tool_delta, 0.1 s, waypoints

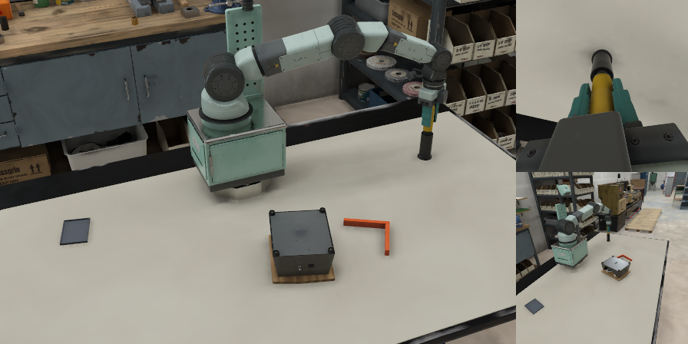R 524 1057 1927, 1 100 0, -64 1 -77, 30. Camera 1198, -2 54 84, 100 3 0

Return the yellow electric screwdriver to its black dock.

R500500500499499499521
